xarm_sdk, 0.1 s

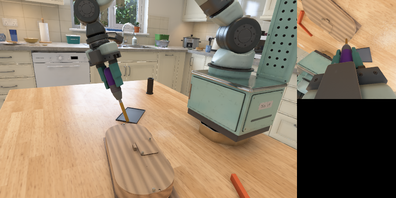R 419 -138 205, -27 24 -93, 53 -77 -35, 34. Camera 606 414 370, -47 -81 -35, -87 48 7
arm.set_servo_cartesian([418.8, -137.7, 205.2, -159.2, 4.9, 36.1])
arm.set_gripper_position(311)

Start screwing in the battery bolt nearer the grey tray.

arm.set_servo_cartesian([404.4, -106.2, 210.6, -165.2, 7.5, 29.0])
arm.set_gripper_position(0)
